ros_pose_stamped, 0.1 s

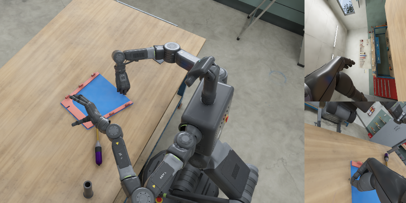R 513 -85 26, -1 1 -100, -72 69 1, 0, tips 14 39 125, 17 49 125, 6 44 70, -10 40 62, -21 39 56. L 558 335 327, 88 33 -33, -46 75 -48, 96, tips 15 12 123, 21 -106 124, 4 -107 125, -13 -107 121, -27 -101 104. Base. Camera 1 1030 1631, 17 -57 -80, -89 -44 12
right_pose: {position: {x: 0.5134, y: -0.0851, z: 0.0258}, orientation: {x: 0.392, y: -0.920, z: -0.005, w: 0.002}}
right_gripper: {position: 0.0000}
right_thumb: {thumb_x: 0.0145, thumb_y: 0.0388, thumb_z: 0.1248}
right_index: {index_x: 0.0170, index_y: 0.0486, index_z: 0.1246}
right_middle: {middle_x: 0.0063, middle_y: 0.0436, middle_z: 0.0700}
right_ring: {ring_x: -0.0096, ring_y: 0.0402, ring_z: 0.0621}
right_little: {little_x: -0.0205, little_y: 0.0393, little_z: 0.0562}
left_pose: {position: {x: 0.5583, y: 0.3348, z: 0.3267}, orientation: {x: -0.351, y: 0.737, z: -0.050, w: 0.576}}
left_gripper: {position: 0.0960}
left_thumb: {thumb_x: 0.0152, thumb_y: 0.0124, thumb_z: 0.1230}
left_index: {index_x: 0.0213, index_y: -0.1058, index_z: 0.1242}
left_middle: {middle_x: 0.0038, middle_y: -0.1067, middle_z: 0.1254}
left_ring: {ring_x: -0.0126, ring_y: -0.1067, ring_z: 0.1215}
left_little: {little_x: -0.0273, little_y: -0.1014, little_z: 0.1038}
base: {forward: 0.0000, left: 0.0000, turn_left: 0.000}

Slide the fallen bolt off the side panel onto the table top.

right_pose: {position: {x: 0.5126, y: -0.0857, z: 0.0207}, orientation: {x: 0.392, y: -0.920, z: -0.005, w: 0.002}}
right_thumb: {thumb_x: 0.0148, thumb_y: 0.0450, thumb_z: 0.1235}
right_index: {index_x: 0.0169, index_y: 0.0476, index_z: 0.1240}
right_middle: {middle_x: 0.0063, middle_y: 0.0437, middle_z: 0.0710}
right_ring: {ring_x: -0.0096, ring_y: 0.0412, ring_z: 0.0621}
right_little: {little_x: -0.0215, little_y: 0.0393, little_z: 0.0562}
left_pose: {position: {x: 0.5584, y: 0.3347, z: 0.3266}, orientation: {x: -0.351, y: 0.737, z: -0.050, w: 0.576}}
left_thumb: {thumb_x: 0.0154, thumb_y: 0.0117, thumb_z: 0.1227}
left_index: {index_x: 0.0214, index_y: -0.1057, index_z: 0.1244}
left_middle: {middle_x: 0.0044, middle_y: -0.1068, middle_z: 0.1252}
left_ring: {ring_x: -0.0127, ring_y: -0.1064, ring_z: 0.1213}
left_little: {little_x: -0.0286, little_y: -0.1048, little_z: 0.1024}
base: {forward: -0.0002, left: 0.0001, turn_left: 0.000}
